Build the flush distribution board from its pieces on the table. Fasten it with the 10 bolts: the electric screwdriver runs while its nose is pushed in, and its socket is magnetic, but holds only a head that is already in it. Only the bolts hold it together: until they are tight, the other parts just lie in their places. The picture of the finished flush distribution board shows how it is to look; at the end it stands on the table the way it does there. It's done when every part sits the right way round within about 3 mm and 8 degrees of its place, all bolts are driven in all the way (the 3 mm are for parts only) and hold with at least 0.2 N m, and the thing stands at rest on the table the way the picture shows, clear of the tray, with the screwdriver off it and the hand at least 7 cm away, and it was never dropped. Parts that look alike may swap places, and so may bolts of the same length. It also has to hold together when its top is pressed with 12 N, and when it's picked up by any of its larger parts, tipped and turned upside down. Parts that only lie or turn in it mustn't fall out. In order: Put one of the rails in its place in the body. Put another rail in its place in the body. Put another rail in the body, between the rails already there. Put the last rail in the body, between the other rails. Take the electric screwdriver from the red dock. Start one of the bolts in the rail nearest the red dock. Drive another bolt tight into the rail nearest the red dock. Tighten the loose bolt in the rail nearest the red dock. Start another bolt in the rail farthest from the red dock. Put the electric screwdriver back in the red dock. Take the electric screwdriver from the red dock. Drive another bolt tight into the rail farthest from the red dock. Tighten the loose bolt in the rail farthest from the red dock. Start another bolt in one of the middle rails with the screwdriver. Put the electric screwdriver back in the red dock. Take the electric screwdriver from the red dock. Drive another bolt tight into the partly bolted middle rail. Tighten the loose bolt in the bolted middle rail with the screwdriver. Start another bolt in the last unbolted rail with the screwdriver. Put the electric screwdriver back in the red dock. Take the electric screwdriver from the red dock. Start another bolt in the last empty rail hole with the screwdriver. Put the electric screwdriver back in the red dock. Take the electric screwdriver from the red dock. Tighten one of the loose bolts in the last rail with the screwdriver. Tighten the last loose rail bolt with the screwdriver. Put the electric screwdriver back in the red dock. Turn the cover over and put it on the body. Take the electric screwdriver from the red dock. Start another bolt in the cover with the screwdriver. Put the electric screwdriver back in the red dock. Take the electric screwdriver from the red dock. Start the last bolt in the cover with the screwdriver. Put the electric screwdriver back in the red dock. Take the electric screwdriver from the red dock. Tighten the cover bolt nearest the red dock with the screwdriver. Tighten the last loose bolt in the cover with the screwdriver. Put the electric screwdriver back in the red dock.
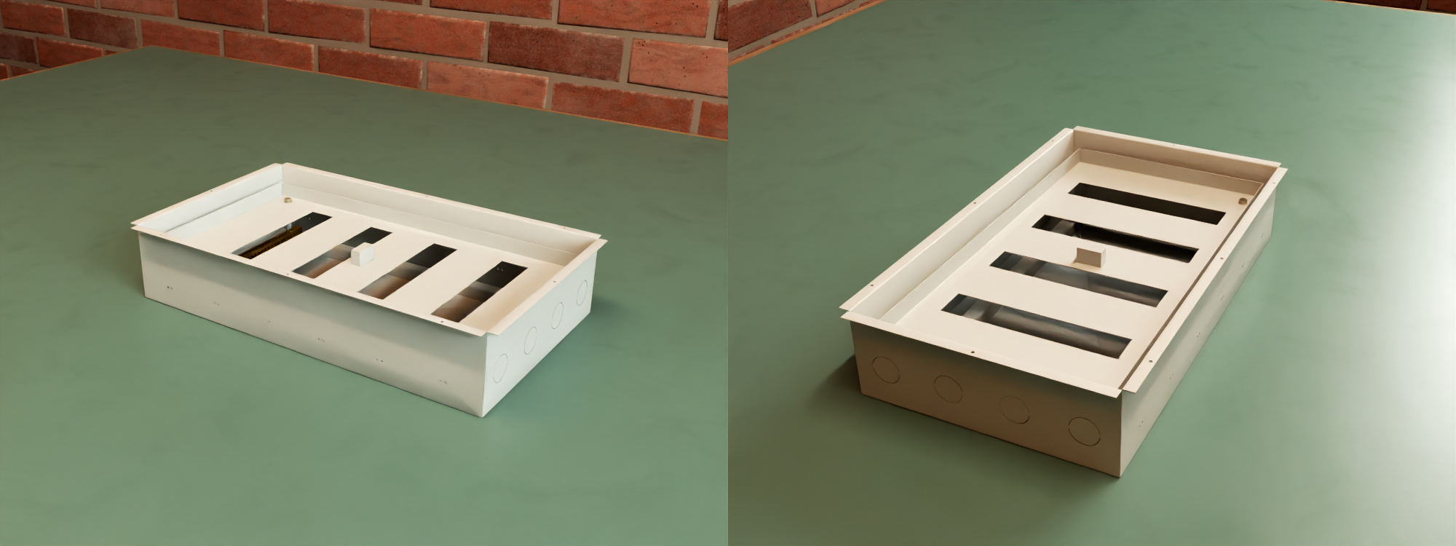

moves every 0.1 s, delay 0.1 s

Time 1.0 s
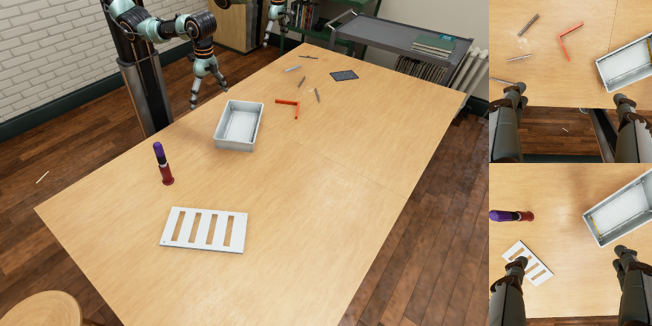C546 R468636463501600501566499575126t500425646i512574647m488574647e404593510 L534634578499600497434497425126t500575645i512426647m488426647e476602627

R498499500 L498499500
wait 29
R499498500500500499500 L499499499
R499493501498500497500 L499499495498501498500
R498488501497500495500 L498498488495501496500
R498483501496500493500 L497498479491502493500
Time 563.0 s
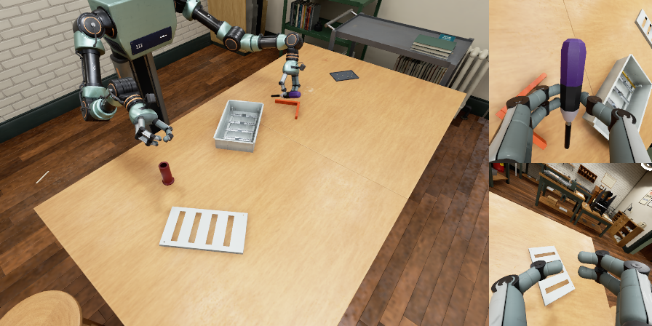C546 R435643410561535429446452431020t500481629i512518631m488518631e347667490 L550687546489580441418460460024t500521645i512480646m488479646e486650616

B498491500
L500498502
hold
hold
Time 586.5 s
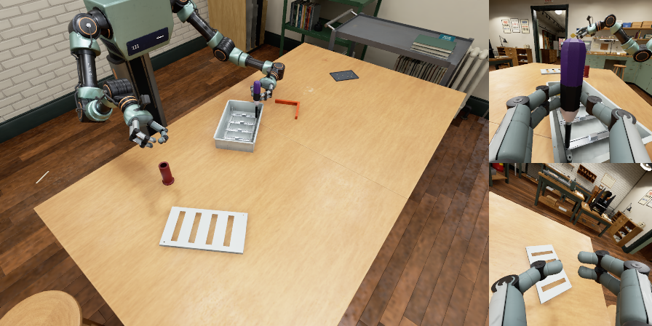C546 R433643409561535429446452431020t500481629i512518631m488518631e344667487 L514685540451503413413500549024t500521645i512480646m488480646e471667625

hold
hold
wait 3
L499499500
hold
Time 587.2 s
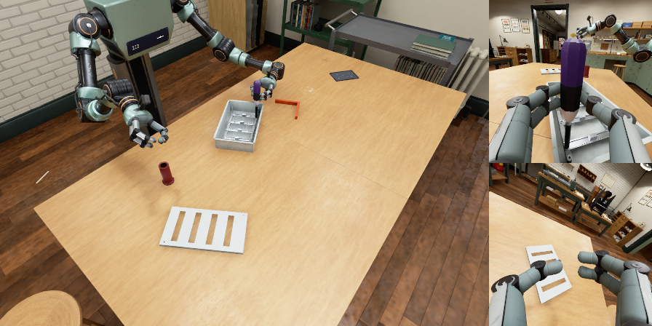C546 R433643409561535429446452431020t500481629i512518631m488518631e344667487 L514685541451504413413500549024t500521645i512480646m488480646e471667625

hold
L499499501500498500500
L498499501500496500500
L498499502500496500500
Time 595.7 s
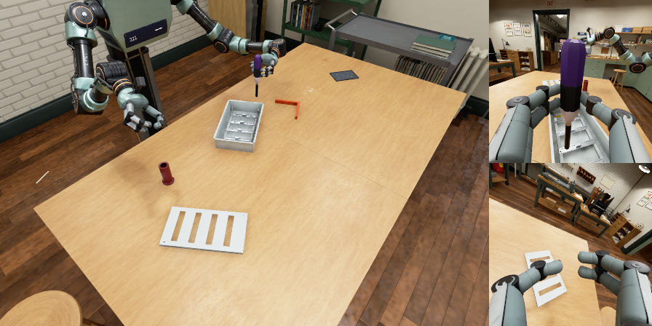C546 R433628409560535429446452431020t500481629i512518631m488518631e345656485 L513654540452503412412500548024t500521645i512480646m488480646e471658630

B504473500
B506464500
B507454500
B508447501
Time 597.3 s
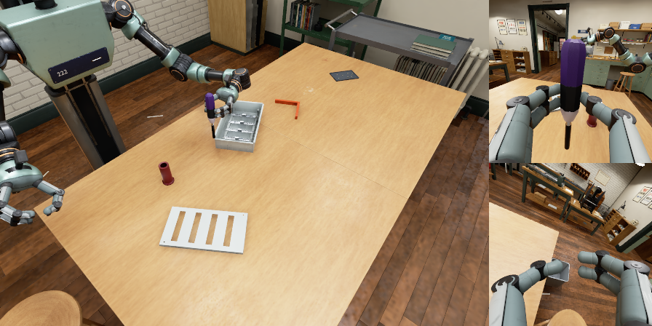C546 R388629334561535429447452430020t500481629i512518631m488518631e301656412 L468654466452504412412500548024t500521645i512480646m488480646e426658558

hold
hold
hold
hold
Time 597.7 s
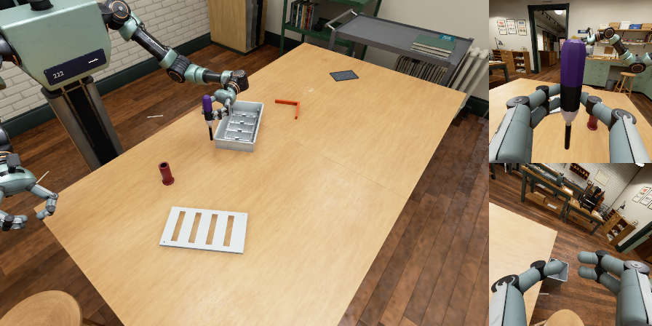C546 R387628333561535429447452430020t500481629i512518631m488518631e299656409 L467654464452503412412500548024t500521645i512480646m488480646e424658554

hold
hold
hold
hold
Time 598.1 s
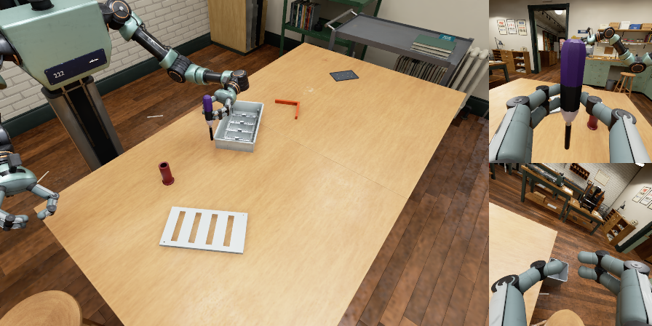C546 R387628332561535429447452430020t500481629i512518631m488518631e299656409 L467654464452504412412500548024t500521645i512480646m488480646e424658554

hold
L499498501
hold
hold
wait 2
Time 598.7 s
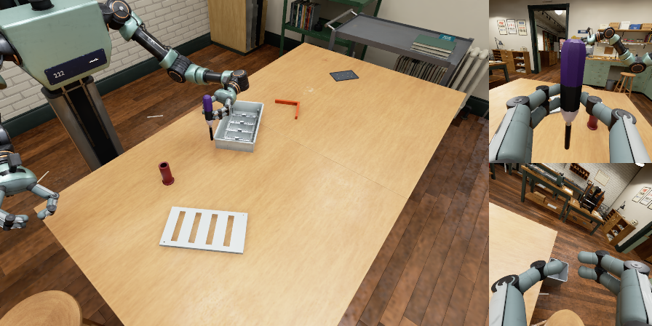C546 R387628332561535429447452430020t500481629i512518631m488518631e299656409 L467654464452503412412500548024t500521645i512480646m488480646e424658554

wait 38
L498499500
L494499498500501500500
L488498495500502499500
L480498489499504498500
L471497483499506498500
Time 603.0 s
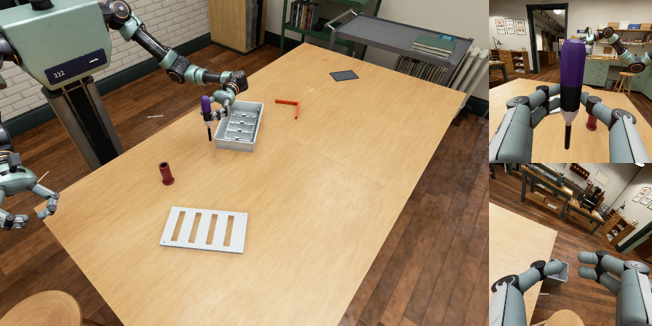C546 R387628332561535429447452431020t500481629i512518631m488518631e299656409 L465654463451504413413500549024t500521645i512480646m488480646e423659553

L464495478498507498500
L460492476498507497500
L459492476498508497500
L459493476498508497500t500478491
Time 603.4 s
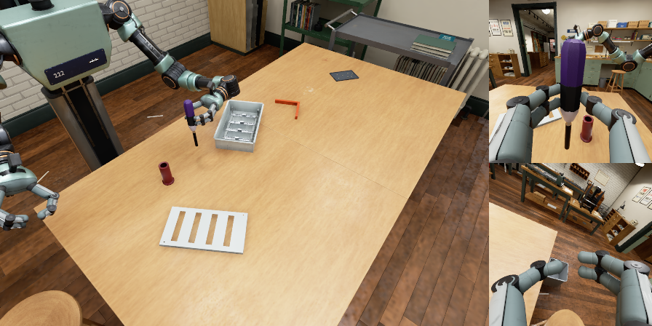C546 R387628332561535429447452431020t500481629i512518631m488518631e299656409 L450653454443504418418505557024t500521645i512480646m488480646e417663546

L460497478500507499500
L460502480501507501500
L463507483502506502500
L469510487503505503500
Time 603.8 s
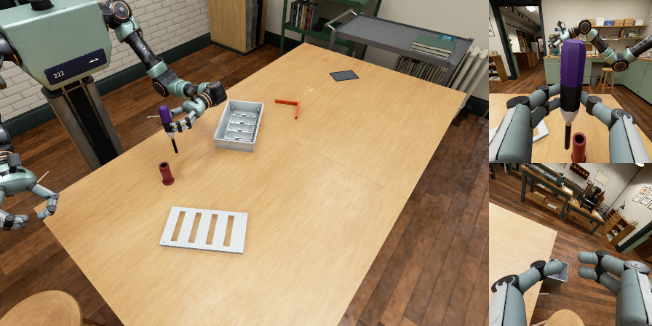C546 R387628332561535429447452431020t500481629i512518631m488518631e299656409 L432652443434504425425506566024t500521645i512480646m488480646e409666536

L479508492503504503500
L488506496502502502500
L495503500
hold
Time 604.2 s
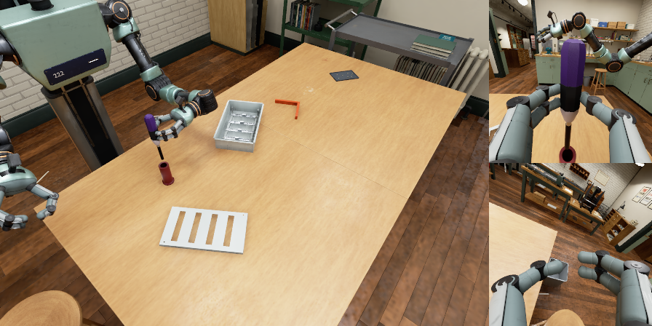C546 R387628332561535429447452430020t500481629i512518631m488518631e299656409 L422656439430505429429501570024t500521645i512480646m488480646e402668531

hold
hold
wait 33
L499501501
L499504501
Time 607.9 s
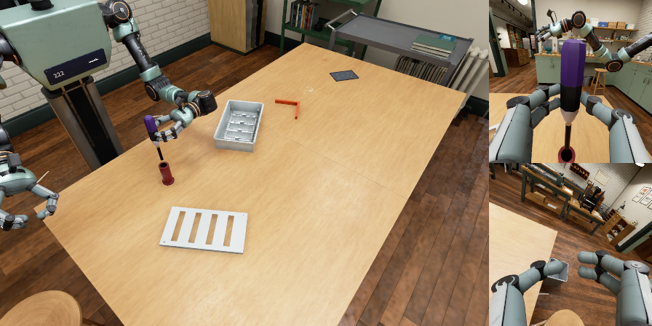C546 R387628332561535429447452430020t500481629i512518631m488518631e299656409 L422657439430505429429500570024t500521645i512480646m488480646e402668531

L499510501
L499517501
L499524501
L499528501
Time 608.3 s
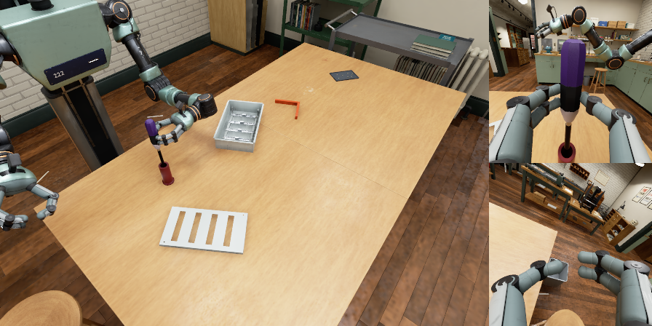C546 R387628332561535429447452430020t500481629i512518631m488518631e299656409 L421662439430505429429500570024t500521645i512480646m488480646e401669531

L500530501
L500530501
L499525501500500500500
L499518501
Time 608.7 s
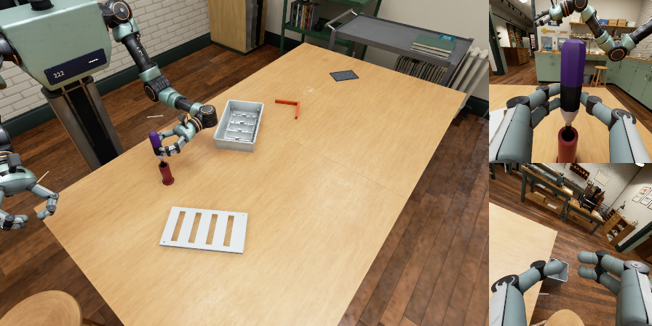C546 R387628332561535429447452430020t500481629i512518631m488518631e299656409 L422676439430504429429500570024t500521645i512480646m488480646e401669532

L499512501
L500506502
L500502502
hold
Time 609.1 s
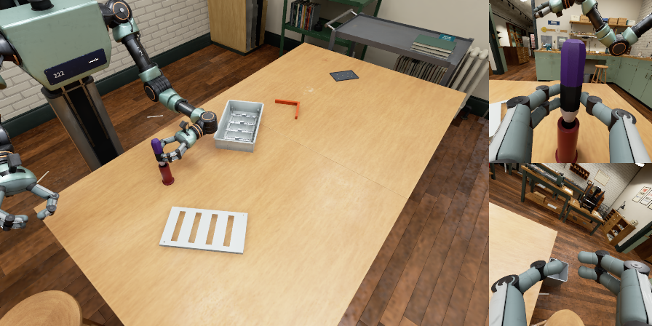C546 R387628332561535429447452430020t500481629i512518631m488518631e299656409 L421682439430504429429500570024t500521645i512480646m488480646e401669531

hold
hold
L499498501
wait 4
L500499501
L500500501
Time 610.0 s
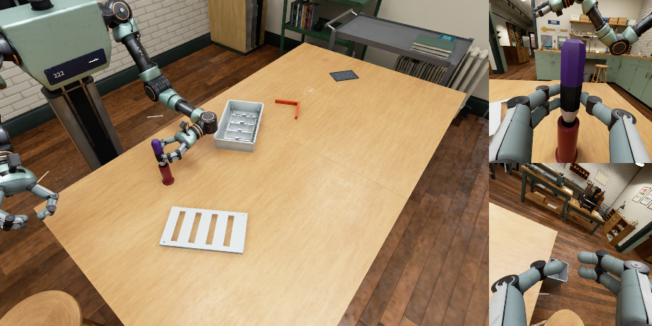C546 R387628332561535429447452430020t500481629i512518631m488518631e299656409 L421683439430505429429500570024t500521645i512480646m488480646e401669531

L500501501
L500503502
L500505502
L500505501
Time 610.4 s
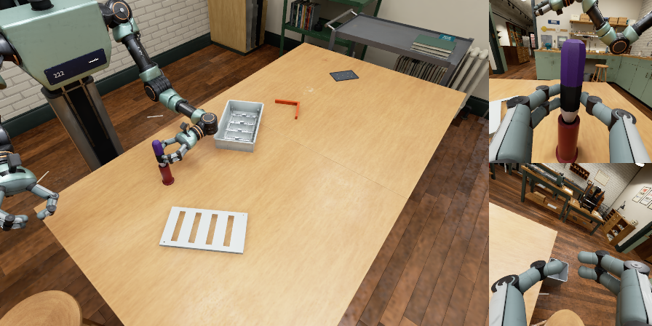C546 R387628332561535429447452430020t500481629i512518631m488518631e299656409 L422684439430505429429500570024t500521645i512480646m488480646e401669531

L499504501
L499502501
Li500518493m500518494
L499499501t500485495i500513496m500512496
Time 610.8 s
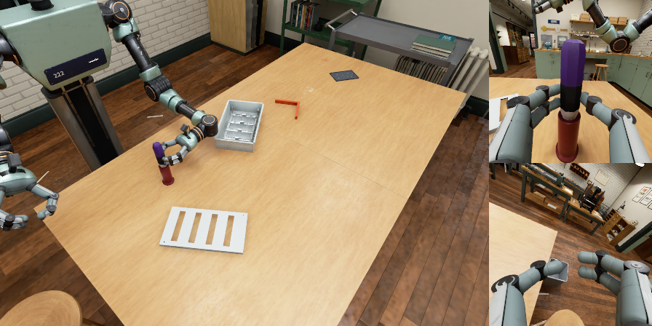C546 R387628332561535429447452430020t500481629i512518631m488518631e299656409 L422686439430505429429500570024t500521645i512480646m488480646e402668531

Lt500496499i500504499m500504499
Lt500501500i500499500m500499500
Lt500502500i500498500m500498500
L499499501t500503500i500497500m500497500
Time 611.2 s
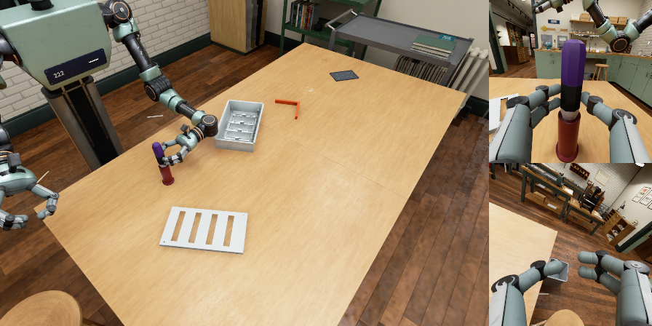C546 R387628332561535429447452430020t500481629i512518631m488518631e299656409 L422686439430505429429500570027t500523646i512479647m488478646e402668531

Li500497500m500497500
hold
Lt500501500
Lt500504500i500496500m500496500
Lt500510500i500490500m500490500
Lm500491500
